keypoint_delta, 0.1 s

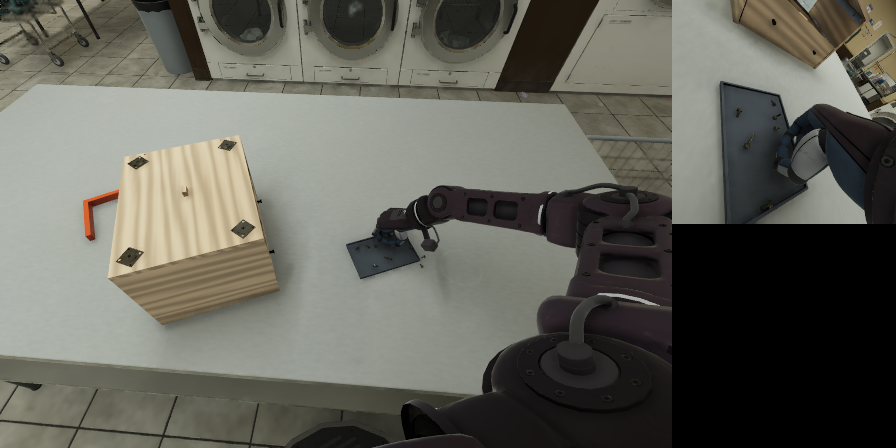R 120 621 436, 0 100 1, -91 0 42, 0, tips 15 33 90, 16 44 92, 6 37 56, -8 35 50, -18 34 45. Base. Head -26 51. Camera 627, 0 78 62, 100 0 0

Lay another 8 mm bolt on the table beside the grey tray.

R502493504500499500500499500t501503498i501497498m500500500r500500500l500500500 B500500500 E501500
